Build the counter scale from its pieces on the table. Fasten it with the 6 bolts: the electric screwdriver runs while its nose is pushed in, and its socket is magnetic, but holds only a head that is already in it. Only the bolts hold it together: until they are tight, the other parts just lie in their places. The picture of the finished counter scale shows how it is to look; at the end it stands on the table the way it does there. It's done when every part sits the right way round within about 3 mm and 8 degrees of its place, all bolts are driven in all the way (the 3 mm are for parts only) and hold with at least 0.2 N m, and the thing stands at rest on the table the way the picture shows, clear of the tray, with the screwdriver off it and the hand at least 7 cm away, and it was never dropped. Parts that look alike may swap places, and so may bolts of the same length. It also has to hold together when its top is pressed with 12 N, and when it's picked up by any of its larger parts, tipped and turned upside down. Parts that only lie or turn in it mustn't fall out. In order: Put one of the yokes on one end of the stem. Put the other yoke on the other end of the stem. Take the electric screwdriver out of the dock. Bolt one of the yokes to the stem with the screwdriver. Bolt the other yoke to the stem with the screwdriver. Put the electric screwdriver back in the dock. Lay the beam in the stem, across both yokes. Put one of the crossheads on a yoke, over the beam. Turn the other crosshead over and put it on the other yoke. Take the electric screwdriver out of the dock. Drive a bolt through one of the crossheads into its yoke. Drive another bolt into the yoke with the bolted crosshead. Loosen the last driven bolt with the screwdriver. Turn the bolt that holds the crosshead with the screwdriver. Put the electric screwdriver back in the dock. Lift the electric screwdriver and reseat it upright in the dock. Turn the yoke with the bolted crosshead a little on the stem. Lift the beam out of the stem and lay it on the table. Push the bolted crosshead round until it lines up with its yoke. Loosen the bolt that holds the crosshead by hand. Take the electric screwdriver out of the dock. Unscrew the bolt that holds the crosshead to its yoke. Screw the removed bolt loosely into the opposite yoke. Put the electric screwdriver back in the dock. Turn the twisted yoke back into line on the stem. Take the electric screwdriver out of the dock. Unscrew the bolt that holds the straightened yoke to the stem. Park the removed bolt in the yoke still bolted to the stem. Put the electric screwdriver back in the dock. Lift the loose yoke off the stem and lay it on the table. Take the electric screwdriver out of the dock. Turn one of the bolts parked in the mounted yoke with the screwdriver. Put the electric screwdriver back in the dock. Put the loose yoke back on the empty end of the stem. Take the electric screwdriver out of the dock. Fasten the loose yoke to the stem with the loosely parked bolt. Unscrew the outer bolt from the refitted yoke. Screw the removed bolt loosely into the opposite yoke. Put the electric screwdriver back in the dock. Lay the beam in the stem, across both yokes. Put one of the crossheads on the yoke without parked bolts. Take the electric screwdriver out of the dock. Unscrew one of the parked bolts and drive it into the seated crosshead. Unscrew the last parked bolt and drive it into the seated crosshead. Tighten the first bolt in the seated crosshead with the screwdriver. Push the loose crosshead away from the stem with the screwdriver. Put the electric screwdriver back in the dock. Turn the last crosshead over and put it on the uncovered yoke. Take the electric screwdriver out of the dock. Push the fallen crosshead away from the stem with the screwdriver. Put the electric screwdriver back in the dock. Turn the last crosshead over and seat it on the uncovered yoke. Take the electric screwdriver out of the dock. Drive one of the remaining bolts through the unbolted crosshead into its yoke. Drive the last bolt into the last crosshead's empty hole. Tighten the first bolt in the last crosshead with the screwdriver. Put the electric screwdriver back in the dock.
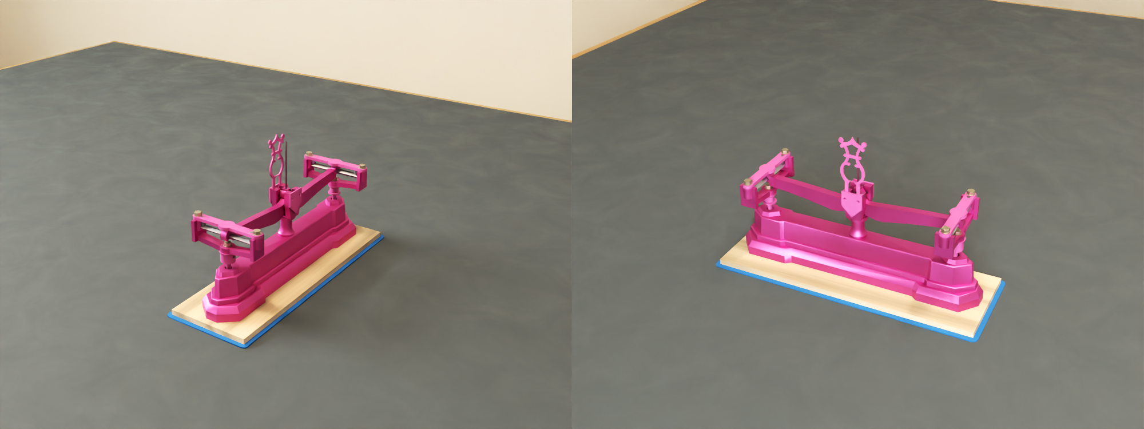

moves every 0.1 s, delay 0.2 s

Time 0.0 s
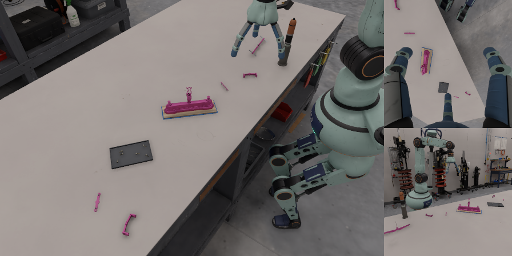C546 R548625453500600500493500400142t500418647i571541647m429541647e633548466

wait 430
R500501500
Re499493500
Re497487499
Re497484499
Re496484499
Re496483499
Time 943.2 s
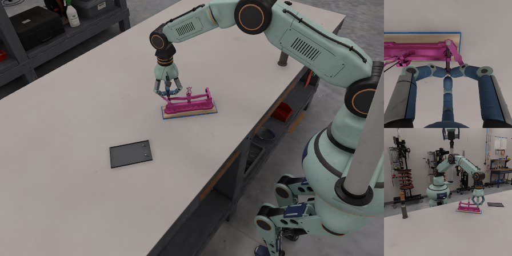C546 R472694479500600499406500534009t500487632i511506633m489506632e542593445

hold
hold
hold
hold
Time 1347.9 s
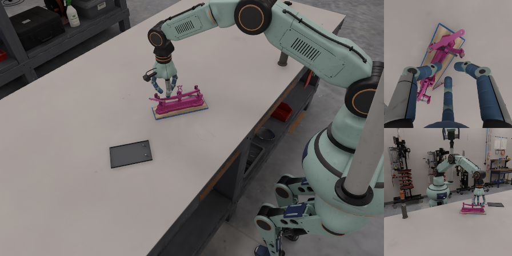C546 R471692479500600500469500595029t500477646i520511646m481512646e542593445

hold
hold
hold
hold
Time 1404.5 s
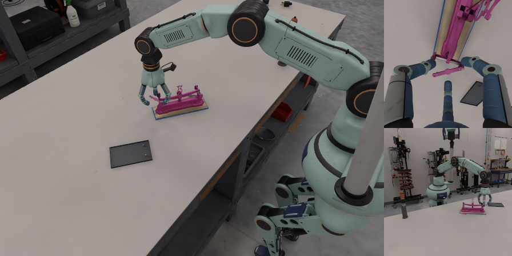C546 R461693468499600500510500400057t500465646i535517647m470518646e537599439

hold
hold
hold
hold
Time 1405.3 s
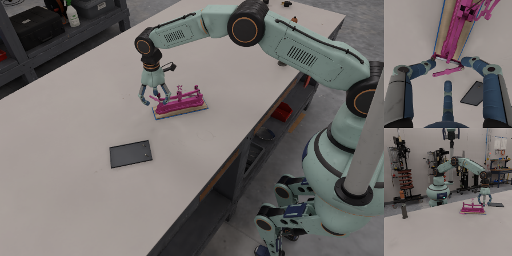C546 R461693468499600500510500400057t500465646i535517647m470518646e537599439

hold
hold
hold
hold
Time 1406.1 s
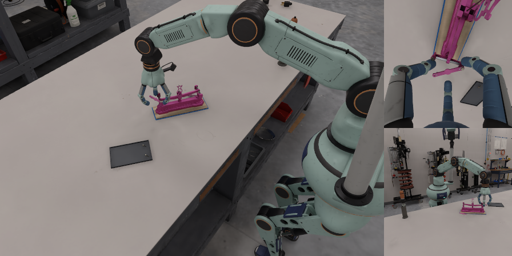C546 R461693468499600500510500400057t500465646i535517647m470518646e537599439

hold
hold
hold
hold
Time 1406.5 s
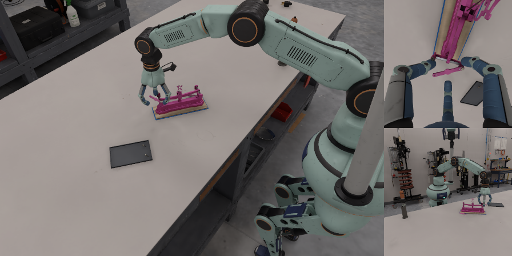C546 R461693468499600500510500400057t500465646i535517647m470518646e537599439

hold
hold
hold
hold
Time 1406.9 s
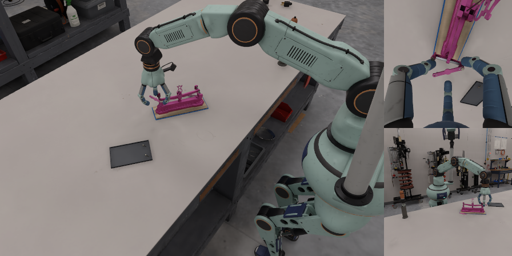C546 R461693468499600500510500400057t500465646i535517647m470518646e537599439

hold
hold
hold
hold
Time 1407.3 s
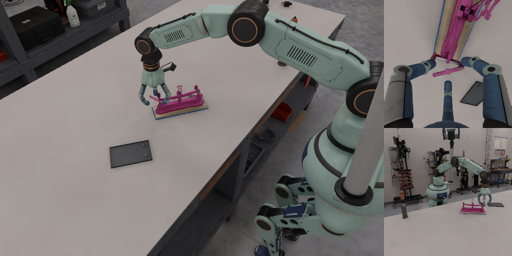C546 R461693468499600500510500400057t500465646i535517647m470518646e537599439

hold
hold
hold
hold
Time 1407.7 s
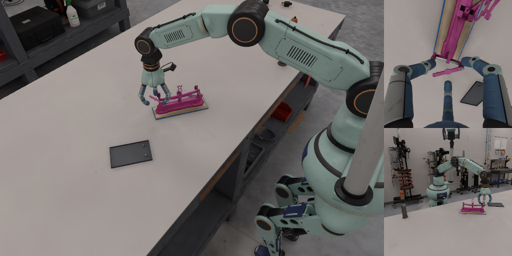C546 R461693468499600500510500400057t500465646i535517647m470518646e537599439

hold
hold
hold
hold
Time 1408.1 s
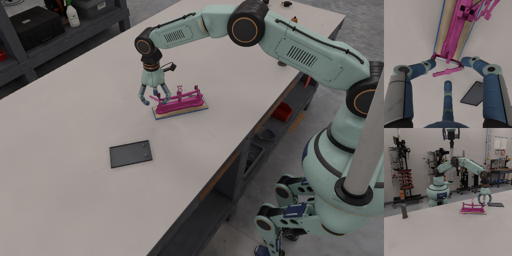C546 R461693468499600500510500400057t500465646i535517647m470518646e537599439

hold
hold
hold
hold
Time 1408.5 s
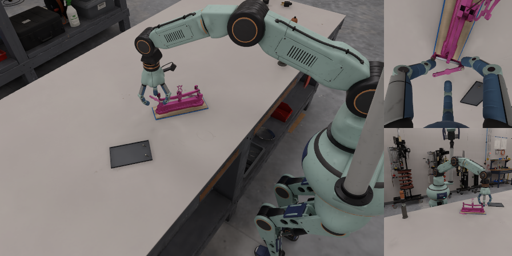C546 R461693468499600500510500400057t500465646i535517647m470518646e537599439

hold
hold
hold
hold
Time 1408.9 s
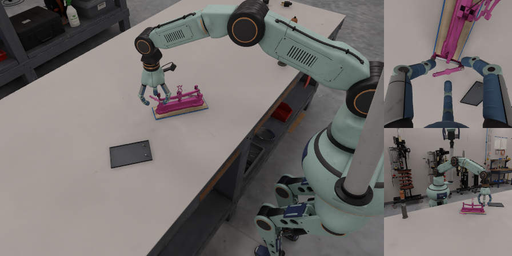C546 R461693468499600500510500400057t500465646i535517647m470518646e537599439

R501500501500502499500
R501500500500503499500
R501500500500504500500
R501500501500505500500
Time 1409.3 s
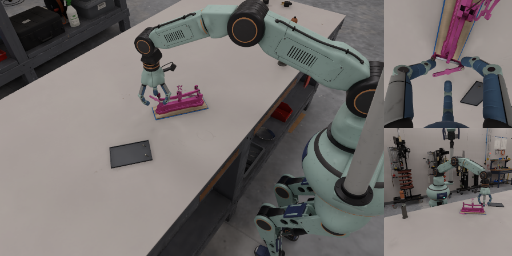C546 R460693468500600500509500400057t500465646i536517647m470518646e537600439

R501500501500505499500
R502500501500505499500
R502500501500505500500
Rt500499500i491500499m501499500
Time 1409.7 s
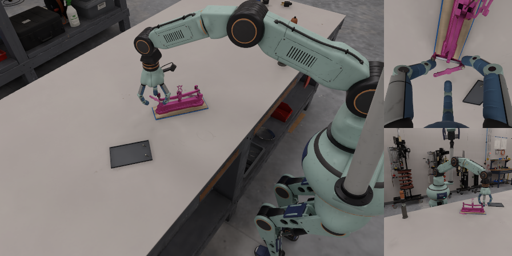C546 R460693468500600500505500400058t500465646i538517647m470518646e537600439

R502500500500503500500
hold
R502500500500502499500i493500499
hold
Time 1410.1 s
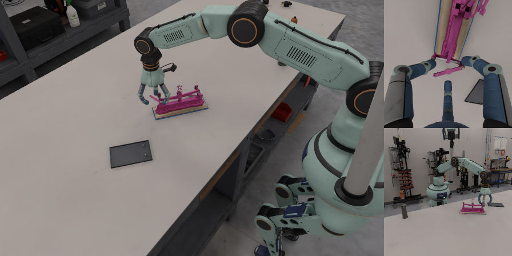C546 R460693469499600500501500400057t500465646i537517647m470517646e537600439

Rt500498500m499501500
Ri494501499
hold
Rt500499500i493500499m501500500
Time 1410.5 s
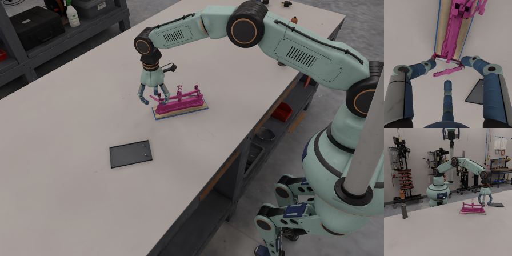C546 R460693469500600500501500400057t500465646i537517647m470517646e537600439

Rt500501500i490499499m503498499
Rt500502500i489498498m504497499
hold
Rt500501500i491499499m501499500
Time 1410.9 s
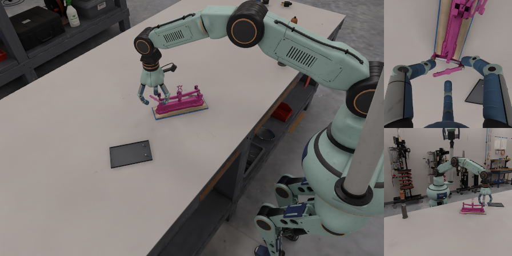C546 R460693469500600500501500400056t500465646i536516647m471517646e537600439

R502500500t500500501i492500499m499501500
Rt500499500
Ri493500499m498502501
Rm498501501
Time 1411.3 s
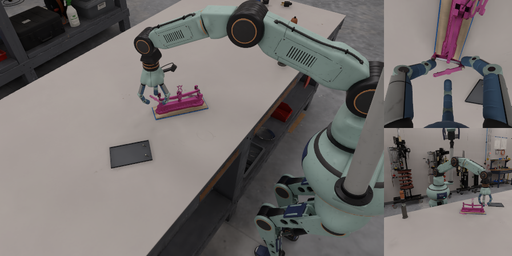C546 R460693469499600500501500400055t500465646i536517647m473516645e537600439

Rt500498500
Ri494501499
Rm499501500
hold
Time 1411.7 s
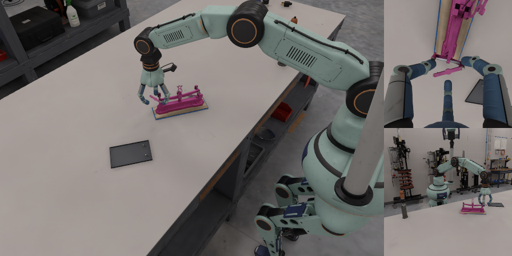C546 R460693469499600500501500400056t500465646i536517647m471517646e537600439

Rt500498501
Rt500499501
Ri493500500m501499500
hold
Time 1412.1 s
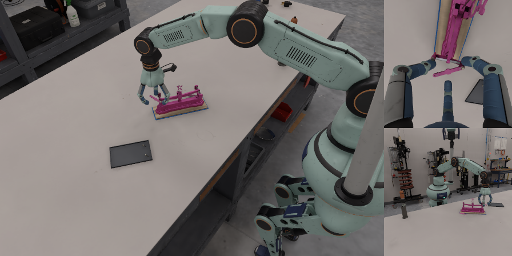C546 R460693469499600500501500400057t500465646i536517647m470518646e537600439

Rm500499500
Rt500498500m499500500
hold
Ri494501499m499501500
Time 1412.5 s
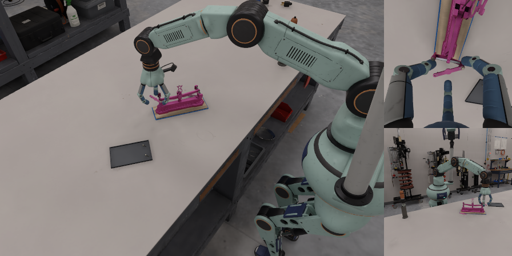C546 R460693469499600500501500400057t500465646i536517647m471517646e537600439

hold
hold
hold
hold
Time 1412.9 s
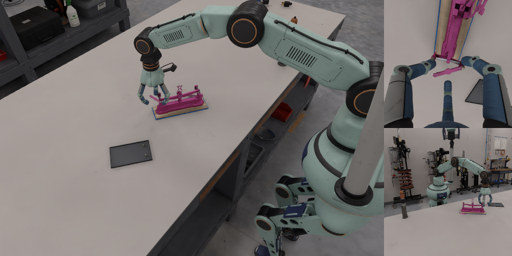C546 R460693469500600500501500400058t500465646i537517647m470517646e537600439

hold
hold
hold
hold
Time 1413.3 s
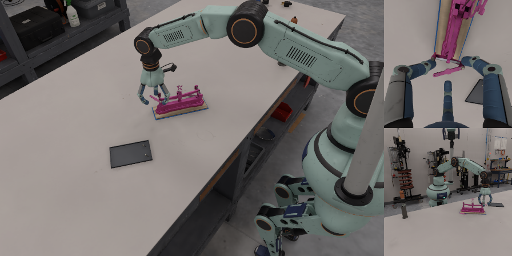C546 R460693469500600500501500400058t500465646i537517647m469517646e537600439

hold
hold
hold
hold
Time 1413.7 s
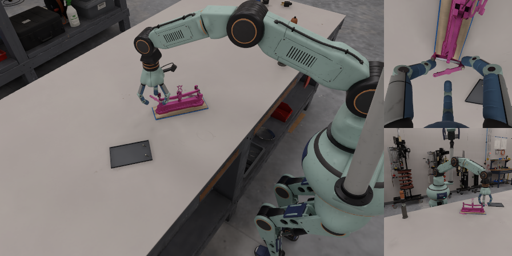C546 R460693469500600500501500400058t500465646i537517647m469517646e537600439

hold
hold
hold
hold
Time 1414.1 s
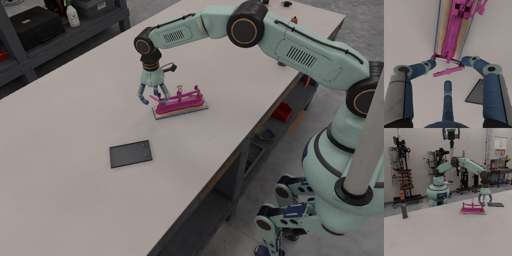C546 R460693469499600500501500400058t500465646i537517647m469517646e537600439

hold
hold
hold
hold
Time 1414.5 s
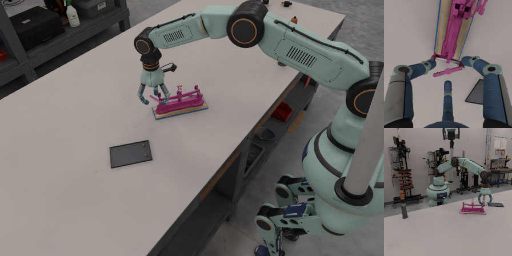C546 R460693469500600500501500400058t500465646i537517647m469517646e537600439

hold
hold
hold
hold
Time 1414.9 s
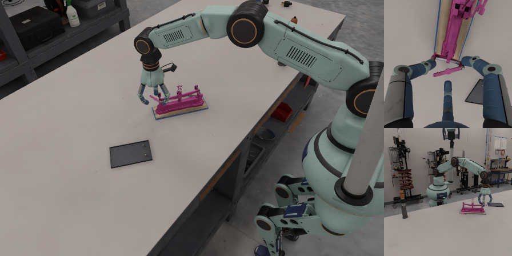C546 R460693469500600500501500400058t500465646i537517647m469517646e537600439

hold
hold
hold
hold
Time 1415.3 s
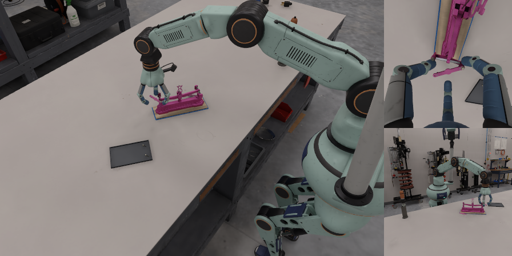C546 R460693469500600500501500400058t500465646i537517647m469517646e537600439

hold
hold
hold
hold
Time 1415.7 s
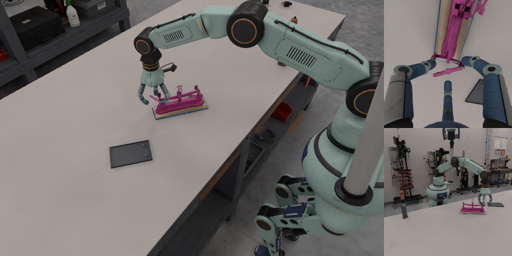C546 R460693469500600500501500400058t500465646i537517647m469517646e537600439

hold
hold
hold
hold
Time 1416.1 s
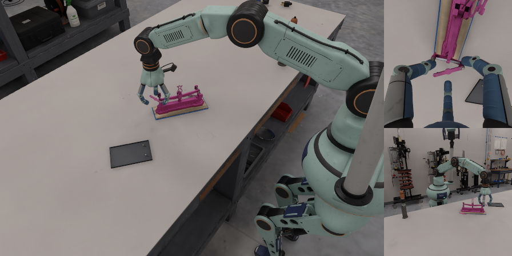C546 R460693469500600500501500400058t500465646i537517647m469517646e537600439

hold
hold
hold
hold
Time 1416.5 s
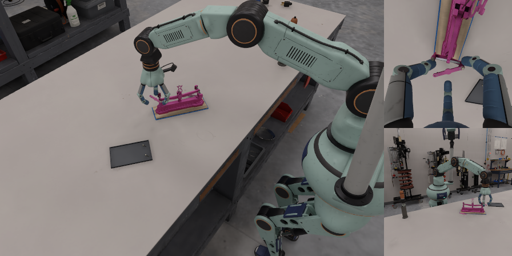C546 R460693469500600500501500400058t500465646i537517647m469517646e537600439

hold
hold
hold
hold
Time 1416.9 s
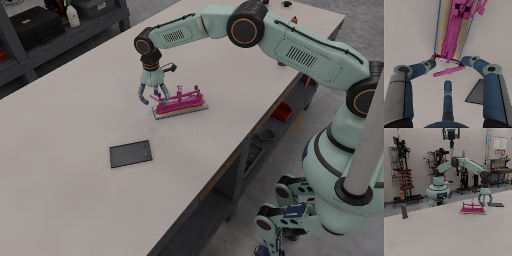C546 R460693469500600500501500400058t500465646i537517647m469517646e537600439

hold
R502500500500503500500
R502500501500504500500
R502500501500505499500
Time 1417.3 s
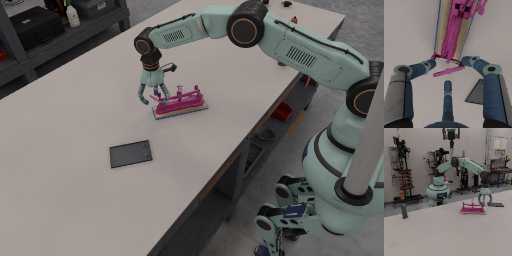C546 R460693469499600500501500400058t500465646i537517647m469517646e537600439

R502501501500505499500
R502501501500506499500
R503501501500506500500
R503500500500505500500
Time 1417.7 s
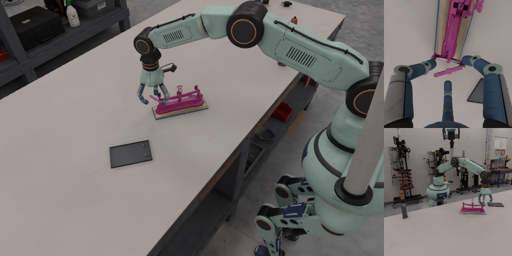C546 R460693469499600500497500400058t500466646i538517647m469517646e537600439

R503500500i492500499m501500500
hold
hold
hold
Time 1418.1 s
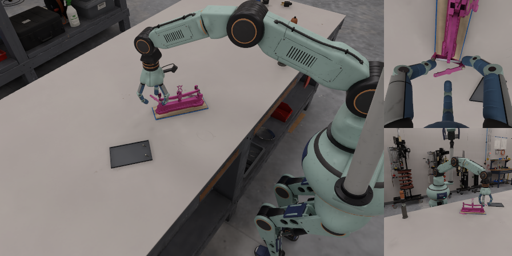C546 R460693469499600500493500400058t500465646i537517647m470518646e537600439

hold
Rm499500500
hold
hold
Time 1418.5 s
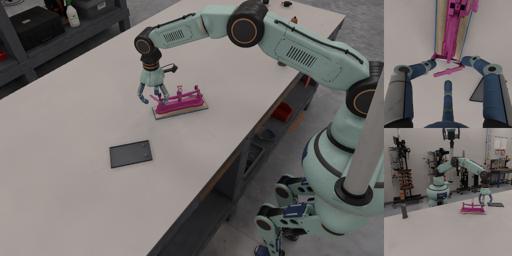C546 R460693469499600500493500400057t500465646i537517647m470517646e537600439

hold
hold
hold
hold
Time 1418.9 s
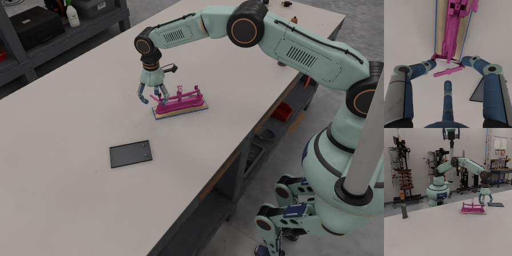C546 R460693469499600500493500400058t500465646i537517647m469517646e537600439

hold
hold
hold
hold
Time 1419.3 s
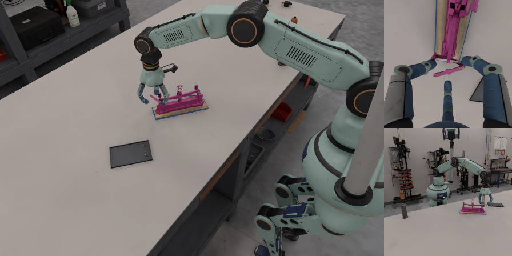C546 R460693469499600500493500400058t500465646i537517647m469517646e537600439

hold
hold
hold
hold
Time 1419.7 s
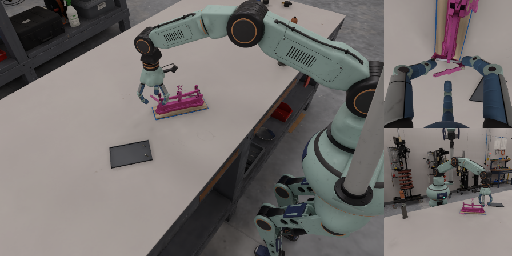C546 R460693469499600500493500400058t500465646i537517647m469517646e537600439

hold
hold
hold
hold
